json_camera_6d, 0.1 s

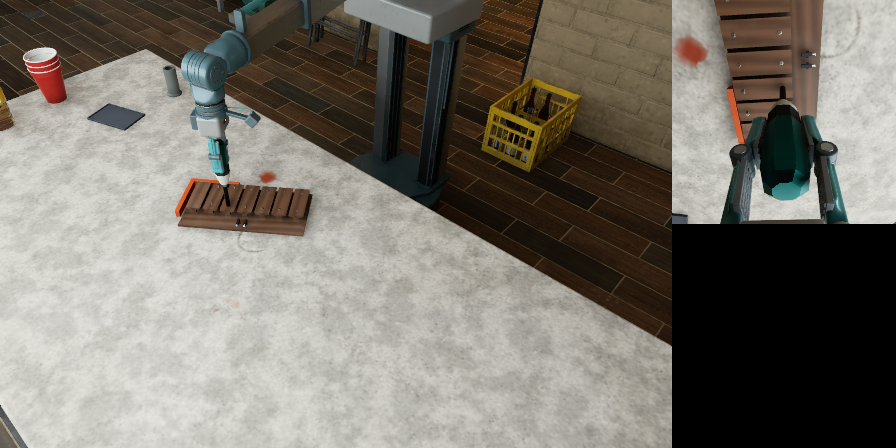R -269 -146 1302, 1 75 66, -13 66 -74, 33. Base. Camera 936, 0 -73 -68
{"arm": {"position": [-0.269, -0.146, 1.302], "rotation": [0.992, 0.078, -0.103, -0.129, 0.656, -0.744], "gripper": 0.033}, "base": [0.000, 0.000, 0.000]}

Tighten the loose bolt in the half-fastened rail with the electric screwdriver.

{"arm": {"position": [-0.266, -0.155, 1.306], "rotation": [0.992, 0.082, -0.099, -0.129, 0.608, -0.784], "gripper": 0.015}, "base": [0.000, 0.000, 0.000]}
